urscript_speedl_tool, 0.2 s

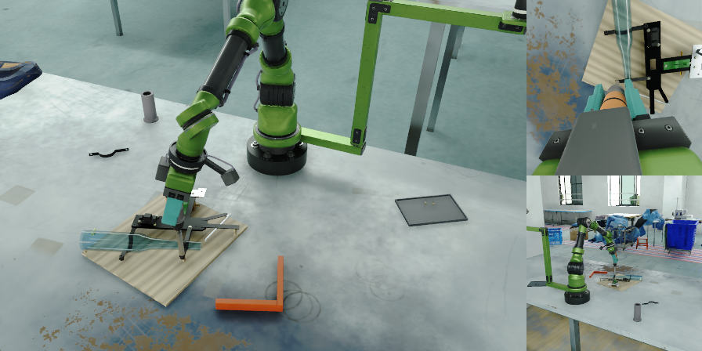R -182 632 730, -31 95 1, 2 0 100, 35. Camera 787, 0 60 80, 100 0 0

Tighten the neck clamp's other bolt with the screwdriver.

speedl(in_tool([0.000, 0.000, 0.000, 0.00, 0.00, 0.00]), a=5)
rq_move(187)
